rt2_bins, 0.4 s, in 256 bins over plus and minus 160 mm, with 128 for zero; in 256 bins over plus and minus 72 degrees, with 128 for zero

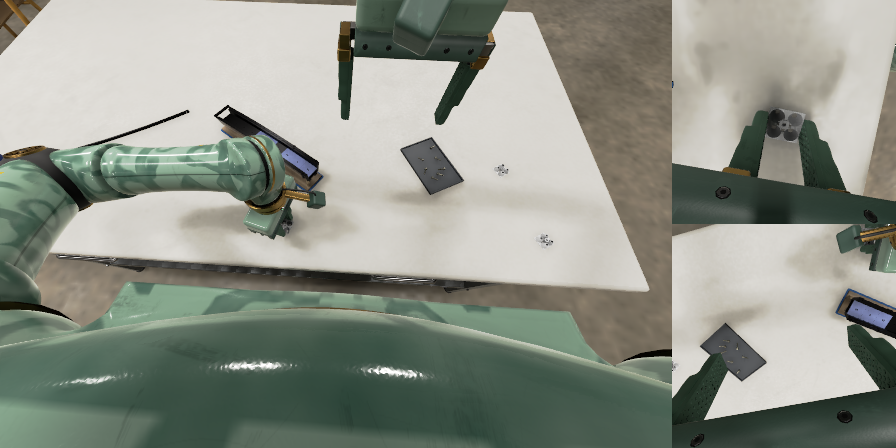R 408 -53 272, 0 0 -100, 0 100 0, 110. L 339 131 21, 0 0 -100, -96 27 0, 30. Base. Camera 167 4 482, 36 2 -93, 7 -100 0

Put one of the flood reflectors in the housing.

0 128 128 128 128 128 128 0 134 127 159 128 128 140 195 128 128 128
